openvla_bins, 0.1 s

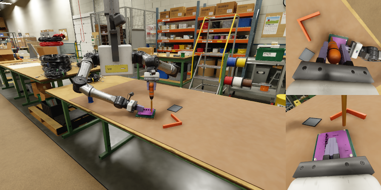R -5 100 1133, 96 26 -10, -19 34 -92, 0. L 57 -44 1022, -3 100 2, -99 -3 16, 31. Base. Camera 537, -2 -94 -35

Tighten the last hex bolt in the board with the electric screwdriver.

128 128 128 128 128 128 1 128 126 127 128 128 128 1 128 128 128
